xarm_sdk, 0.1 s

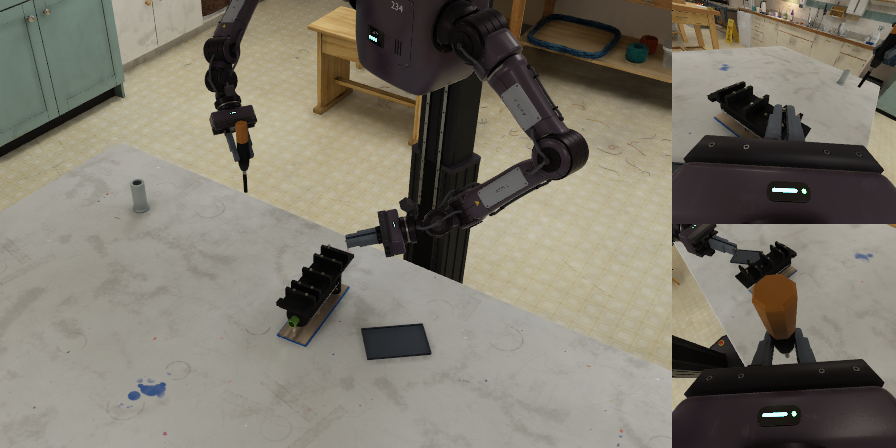R 407 -219 238, 20 73 -65, 97 -26 0, 28. L 351 148 162, 80 -56 -22, -55 -83 11, 6. Base. Camera 1302 1258 1332, -50 -62 -61, -78 62 1
right.set_servo_cartesian([407.3, -219.2, 238.2, -180.0, -49.5, 74.9])
right.set_gripper_position(214)
left.set_servo_cartesian([350.9, 148.0, 162.3, 154.0, -76.0, -8.5])
left.set_gripper_position(46)
base.move(0.0, 0.0, 0.0)

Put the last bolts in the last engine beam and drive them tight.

right.set_servo_cartesian([407.3, -219.2, 238.9, -179.9, -49.5, 74.8])
right.set_gripper_position(3)
left.set_servo_cartesian([350.6, 127.1, 160.4, 199.2, -84.4, -54.7])
left.set_gripper_position(26)
